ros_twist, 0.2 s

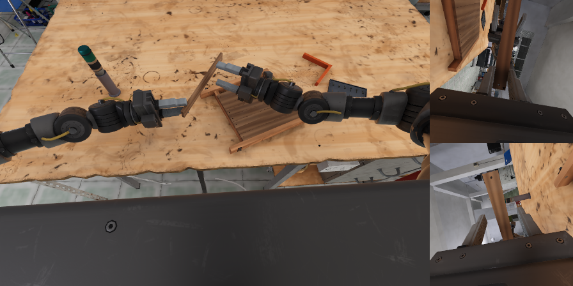R 552 -50 171, 49 87 0, 0 0 -100, 60. L 438 63 172, 10 -100 0, 0 0 100, 26. Base. Camera 112 -5 595, 44 -3 -90, -6 -100 0

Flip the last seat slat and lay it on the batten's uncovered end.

right_twist: {linear: {x: -0.003, y: -0.014, z: 0.002}, angular: {x: 0.00, y: -0.01, z: -0.03}}
right_gripper: {position: 0.060}
left_twist: {linear: {x: -0.001, y: -0.007, z: 0.001}, angular: {x: 0.00, y: 0.02, z: -0.03}}
left_gripper: {position: 0.015}
cmd_vel: {linear: {x: 0.000, y: 0.000}, angular: {z: 0.00}}
